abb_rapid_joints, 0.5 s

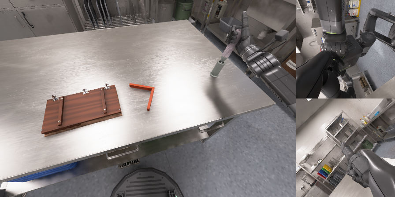R joints 54 60 -39 83 19 2 134, 690 -373 239, 64 77 5, 76 -64 15, 0, tips 65 95 80, 22 34 65, 5 31 59, -11 28 54, -27 36 69. L joints 109 99 -73 117 -12 107 41, 227 299 291, 21 -79 -57, 97 26 0, 39, tips 15 -10 116, 15 -84 116, 6 -43 74, -10 -41 66, -22 -39 59. Torso joints 179. Base. Camera 156 -5 490, 58 -4 -81, -6 -100 1
T_ROB_R: MoveAbsJ [53.5,60.2,-38.6,83.2,18.9,1.8,134.2], vmax, fine, tool0;
T_ROB_R: g_MoveTo 0.0;
T_ROB_R: Set_thumb [65.1,95.2,79.9];
T_ROB_R: Set_index [21.6,34.0,64.5];
T_ROB_R: Set_middle [5.4,31.0,59.2];
T_ROB_R: Set_ring [-11.0,27.9,54.1];
T_ROB_R: Set_little [-26.9,35.6,69.5];
T_ROB_L: MoveAbsJ [109.4,99.4,-73.2,117.3,-11.6,107.0,41.5], vmax, fine, tool0;
T_ROB_L: g_MoveTo 39.3;
T_ROB_L: Set_thumb [15.1,-9.6,115.6];
T_ROB_L: Set_index [15.0,-84.3,116.3];
T_ROB_L: Set_middle [5.8,-43.4,74.3];
T_ROB_L: Set_ring [-9.5,-40.6,65.9];
T_ROB_L: Set_little [-21.6,-39.0,59.2];
Set_torso [179.0];
Set_base [0.0,0.0,0.0];

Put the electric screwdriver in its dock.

T_ROB_R: MoveAbsJ [52.5,59.9,-38.0,83.2,18.6,2.1,133.7], vmax, fine, tool0;
T_ROB_R: Set_thumb [63.8,95.8,79.9];
T_ROB_R: Set_index [22.0,35.5,61.4];
T_ROB_R: Set_middle [5.2,35.3,56.3];
T_ROB_R: Set_ring [-11.2,31.0,49.4];
T_ROB_R: Set_little [-27.0,36.5,65.8];
T_ROB_L: MoveAbsJ [109.4,99.5,-73.2,117.3,-11.6,107.0,41.4], vmax, fine, tool0;
T_ROB_L: g_MoveTo 39.2;
T_ROB_L: Set_thumb [14.4,-9.3,115.7];
T_ROB_L: Set_index [15.0,-84.4,116.3];
T_ROB_L: Set_middle [5.8,-43.4,74.4];
T_ROB_L: Set_ring [-9.5,-40.7,65.9];
T_ROB_L: Set_little [-20.6,-39.2,59.2];
Set_base [0.0,-0.1,0.0];
